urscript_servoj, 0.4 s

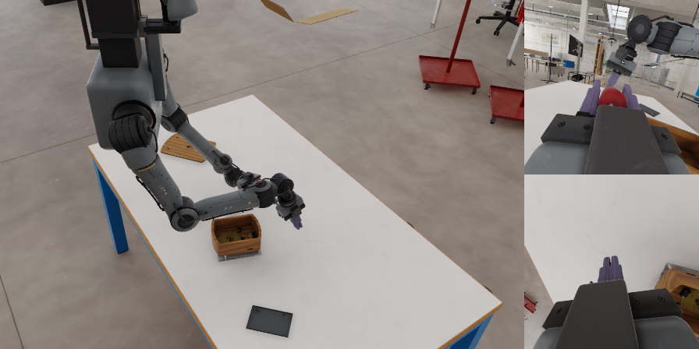R joints 18 5 -18 83 -11 -79 89, 583 -158 918, 34 -4 -94, -82 -51 -27, 2. L joints 5 17 -39 66 -11 53 12, 467 16 948, 56 -75 34, -80 -60 1, 39. Torso joints 568. Base. Camera 326 -1477 2277, 7 76 -64, 100 -7 3
servoj([0.3093, 0.0899, -0.3192, 1.4407, -0.1938, -1.3864, 1.5525]) # right
rq_move(250) # right
servoj([0.0941, 0.2959, -0.6878, 1.1552, -0.1952, 0.9205, 0.2122]) # left
rq_move(148) # left
set_torso([0.568])
set_base([0.000, 0.000, 0.0000])

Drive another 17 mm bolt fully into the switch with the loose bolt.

servoj([0.3124, 0.0807, -0.3064, 1.4334, -0.2069, -1.3817, 1.5386]) # right
rq_move(255) # right
servoj([0.0984, 0.2895, -0.6870, 1.1396, -0.1957, 0.9393, 0.2150]) # left
rq_move(254) # left
